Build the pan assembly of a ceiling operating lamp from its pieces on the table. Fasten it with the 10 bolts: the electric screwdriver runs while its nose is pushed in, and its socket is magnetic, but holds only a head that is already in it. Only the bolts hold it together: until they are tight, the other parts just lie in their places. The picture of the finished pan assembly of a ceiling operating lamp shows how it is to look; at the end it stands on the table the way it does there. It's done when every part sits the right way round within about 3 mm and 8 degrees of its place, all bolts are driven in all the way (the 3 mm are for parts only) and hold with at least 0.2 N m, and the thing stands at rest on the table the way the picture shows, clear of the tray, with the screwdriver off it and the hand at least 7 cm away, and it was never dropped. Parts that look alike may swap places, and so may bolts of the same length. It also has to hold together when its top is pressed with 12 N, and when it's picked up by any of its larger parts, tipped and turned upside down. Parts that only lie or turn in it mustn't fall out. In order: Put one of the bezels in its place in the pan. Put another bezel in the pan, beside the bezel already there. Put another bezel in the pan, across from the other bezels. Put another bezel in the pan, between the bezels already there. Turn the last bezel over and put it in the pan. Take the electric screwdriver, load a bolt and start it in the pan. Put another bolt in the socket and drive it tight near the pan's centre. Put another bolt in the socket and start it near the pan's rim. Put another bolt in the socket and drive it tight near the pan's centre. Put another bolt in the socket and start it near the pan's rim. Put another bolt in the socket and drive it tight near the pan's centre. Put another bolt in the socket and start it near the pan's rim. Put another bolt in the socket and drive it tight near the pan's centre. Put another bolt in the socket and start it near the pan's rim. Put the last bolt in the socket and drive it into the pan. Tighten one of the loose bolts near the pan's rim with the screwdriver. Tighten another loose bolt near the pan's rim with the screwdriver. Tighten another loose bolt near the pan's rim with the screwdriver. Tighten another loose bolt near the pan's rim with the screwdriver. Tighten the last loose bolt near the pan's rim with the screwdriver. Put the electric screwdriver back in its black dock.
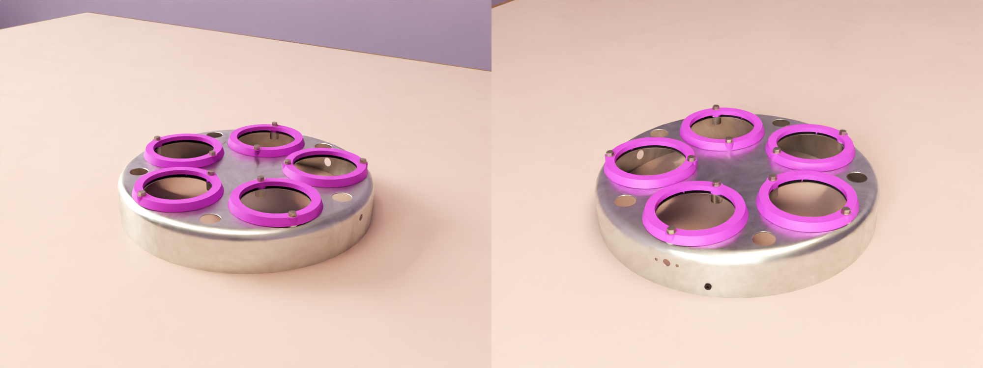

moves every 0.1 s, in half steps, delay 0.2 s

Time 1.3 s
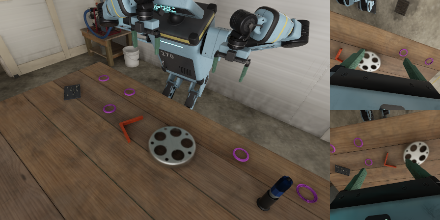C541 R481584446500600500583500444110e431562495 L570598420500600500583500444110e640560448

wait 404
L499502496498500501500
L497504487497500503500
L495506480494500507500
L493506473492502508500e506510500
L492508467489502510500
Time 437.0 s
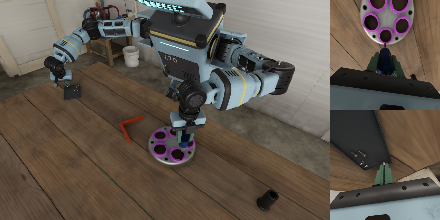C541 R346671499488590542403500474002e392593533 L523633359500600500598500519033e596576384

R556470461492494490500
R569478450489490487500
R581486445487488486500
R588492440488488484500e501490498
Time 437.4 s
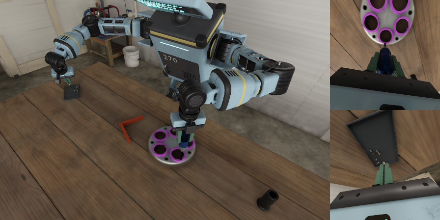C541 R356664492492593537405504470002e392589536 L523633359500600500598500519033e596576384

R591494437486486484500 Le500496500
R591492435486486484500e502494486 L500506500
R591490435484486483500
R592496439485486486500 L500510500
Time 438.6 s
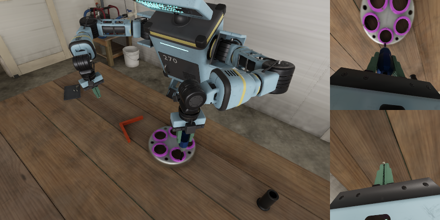C541 R415657451515599505423515438002e393588524 L523634360500600499598500520033e596575384

R590490439482486491500e512502454 L500508500
R588488438480486491500
R589490436480486491500
R588496438482488489500
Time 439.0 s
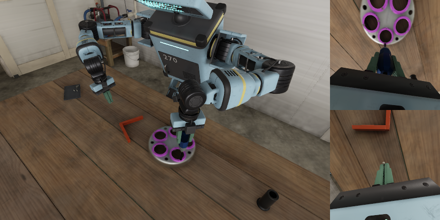C541 R435655437523597494431511428002e395589513 L523634359500600499598500519033e596575384

R587492438482488491500e522506446
R584490441481488493500 Le501510498
R571492448483490494500 L500502500
R558496461487492495500 L500500500
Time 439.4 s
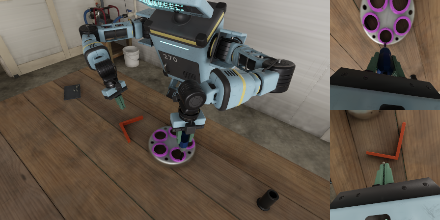C541 R454653424530594483439505421002e399591502 L523634359500600499598500519033e596574384

R539494471491494496500 L500498500
R525498482494496498500
hold
R504500499
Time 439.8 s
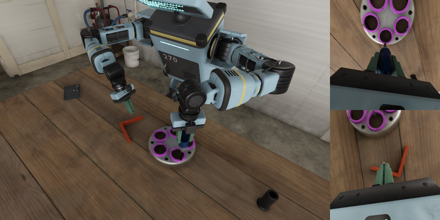C541 R465652416535591477444500417002e404593493 L523634359500600500598500519033e596575384

hold
R500500500
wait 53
L502502499
L510500492506500508500
L518500486512500516500
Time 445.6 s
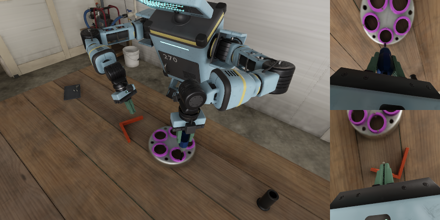C541 R466652416534591476444500417002e404593492 L523634359500600500598500519033e596575384

L528502480517500523500
L535504478518500527500
L537508479519500530500
L535510478520500528500
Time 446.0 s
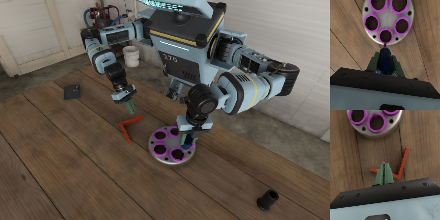C541 R466652416535591476444500417002e404593492 L526634357489599508598509520033e602578385

L530512481518500525500
L525512484515500522500
L520510489512500518500
L515508489509500513500
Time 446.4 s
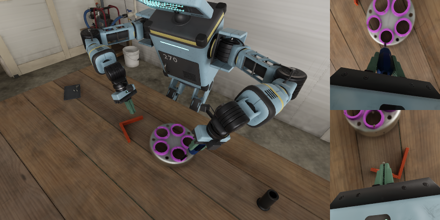C541 R466652416534591476444500417002e404593492 L534635352467592521593528522033e612584388

L508498492
L505488497
L499480504500502500500
L496474509499504502500
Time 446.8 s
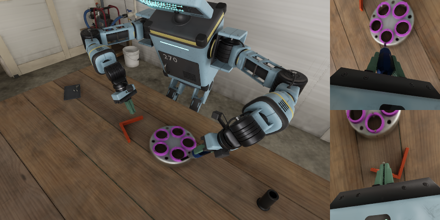C541 R466652416534591476444500417002e404593492 L537637350458587528590536525033e615587389

L482468520497506503500
L469466533495508503500e500482500
Re500494500 L451466551495514505500
L440468565493516504500
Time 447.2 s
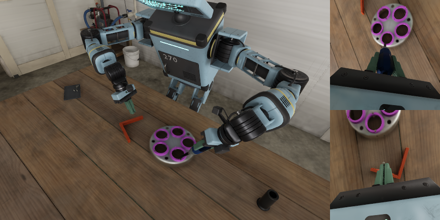C541 R466652416534591476444500417002e404593492 L536632352458587528590537522033e615586389

R499498498498500499500 L431468573492518506500
L428476576492518506500
R500498500 L425472575492518506500
L425472573492518506500
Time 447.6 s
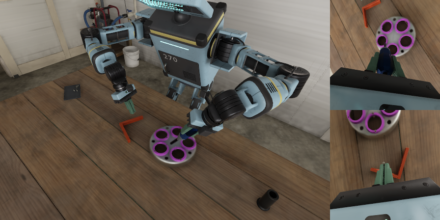C541 R466652416535591476444500417002e404592492 L523626365459587528591540509033e613582388

L425472575492518506500
L426472576492518506500e449480489
Re500500500 L427472574494518507500
L428476570494516509500e440478491
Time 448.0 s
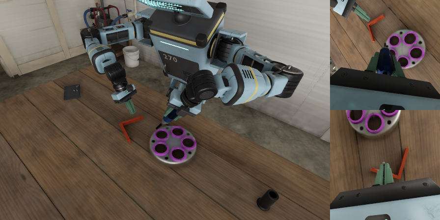C541 R466652416535591476444499417002e404592492 L507620381459587527590544494033e604580385

L438490564495514505500
L445480554492512506500
L458498543495510503500
L468498529497506503500
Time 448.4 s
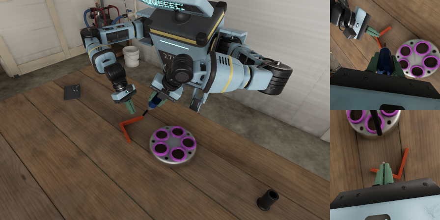C541 R466651415535591475444499417002e404591493 L491615396458587528586548481033e591575383

R500500500 L481502516
L492504506
L499502502
hold
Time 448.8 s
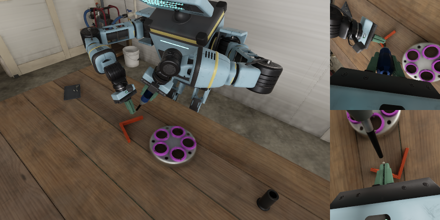C541 R466652416535591476444499417002e404592493 L484616403458587527584548475033e584575383

hold
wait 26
R502498501
R507490498
R510482494
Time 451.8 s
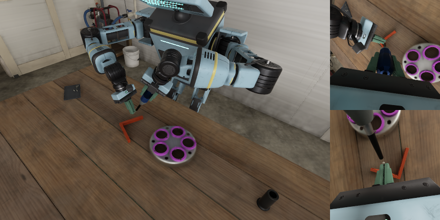C541 R466652416535591476444499417002e404592493 L484616404458587527584548475033e583575383

R510482492
R506486493
R503486497
R502490499
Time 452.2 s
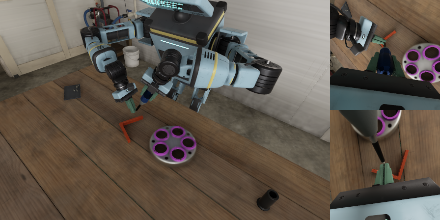C541 R468649415535591476444499417002e405590491 L484616404458587527584548475033e583575383

R504494501 L500498500
hold
hold
hold
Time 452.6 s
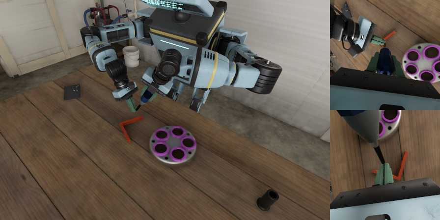C541 R468647414535591476444499417002e406589491 L484616404458587527584548475033e583575383

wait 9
R502498499
R502500499
hold
hold
hold
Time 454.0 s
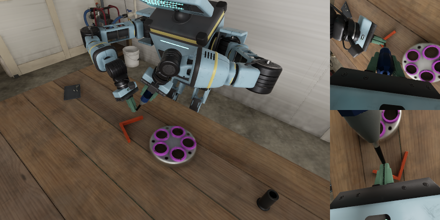C541 R468647414535591476444499417002e406589490 L484616403458587527584548475033e583575383

R500498500
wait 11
L500500500502494499500
R502496501 L500500500512476493500
L500500500520460489500
R502496499 L499500502522454485500
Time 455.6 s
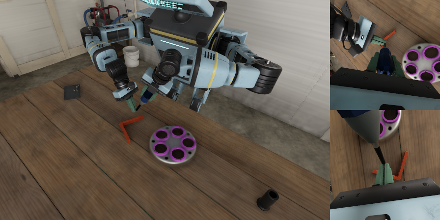C541 R468647414535591476444499417002e406589490 L484616404458587527585548477033e583575383

L498500501522452485500
L498500501522452485500
L498500501522458487500e499488502
L498500501512476493500
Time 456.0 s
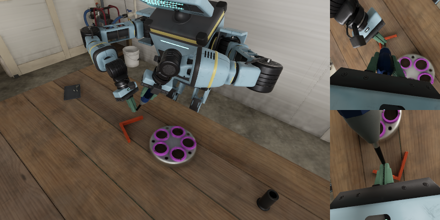C541 R469647414534591476444499417002e406589490 L484616404459587527591539513033e583573383

hold
hold
hold
hold
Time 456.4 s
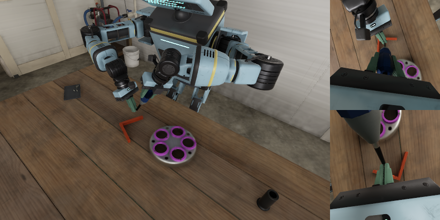C541 R469647414534591476444500417002e406589490 L484616404459587528589531534033e583571383

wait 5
L499500502501498502500
L499500502507484498500
L498500501517466490500
L498500501522454487500
L498500501522452485500
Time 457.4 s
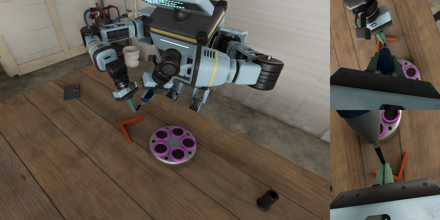C541 R469647414534591476444500417002e406589490 L484616404459587527587529539033e584571383

L498498501522452485500e499484504
L498502501522452485500
L499498502515468491500
L500494500505488497500
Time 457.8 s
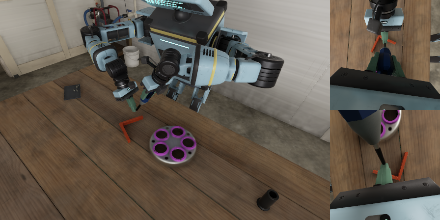C541 R469647414535591476444499417000e406589490 L484616404459587527570511571033e583569384

hold
hold
hold
hold
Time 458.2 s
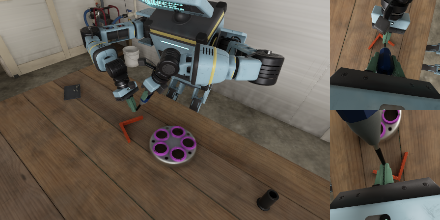C541 R469647414535591476444499417002e406590490 L484616404459587527559503581033e583568384

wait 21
R500502500500500500514
R500502500500500500508
hold
hold
hold
hold
hold
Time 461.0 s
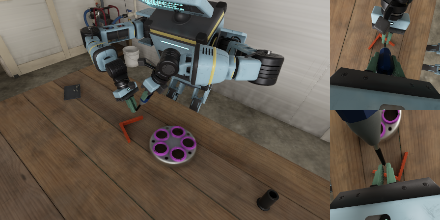C541 R469647414535591476444499417009e406590490 L484616404459587527559503581033e583568384

R499494502 L502496499
R497488503 L507492496498502499500
R488484507502504499500 L518492486494508498500
R478480513505512497500 L529494475488514497500
R462478519507524496500 L546500460482524491500
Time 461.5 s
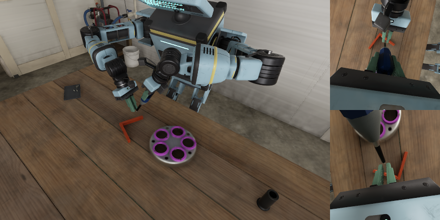C541 R468645414535591476444500417009e405589491 L485616403460588526560504580033e583568384

R448480526512536493500e476480543 L563506448472534487500e524488504
R431486534518550488500 L576514439467544483500
R421490539522564487500 L584520433466550479500
R412496543524572486500 L582524431471550476500
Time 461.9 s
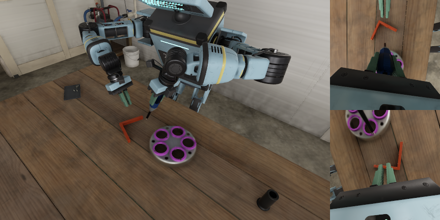C541 R459641419534591475428508432009e402586497 L496617394471594519576510564033e588567385

R408500544525576484500 L577526435476548475500e518498503
R405502546525578482500 L561530450481538478500
R405502546525578484500 L545528464486528484500
R407504546525578484500 L528528478492518490500
